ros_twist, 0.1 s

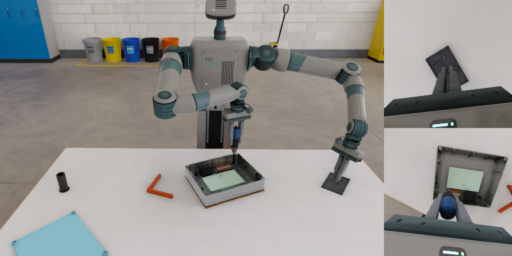R 381 72 194, 0 0 -100, 40 -92 0, 37. L 457 567 39, 10 -19 -98, -87 -50 1, 10. Base. Camera 1604 -110 896, -89 -2 -46, -2 100 -1

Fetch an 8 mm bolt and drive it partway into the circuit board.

right_twist: {linear: {x: 0.002, y: 0.001, z: -0.010}, angular: {x: 0.00, y: 0.00, z: 0.00}}
right_gripper: {position: 0.000}
left_twist: {linear: {x: 0.000, y: 0.000, z: 0.000}, angular: {x: 0.00, y: 0.00, z: 0.00}}
left_gripper: {position: 0.010}
cmd_vel: {linear: {x: 0.000, y: 0.000}, angular: {z: 0.00}}
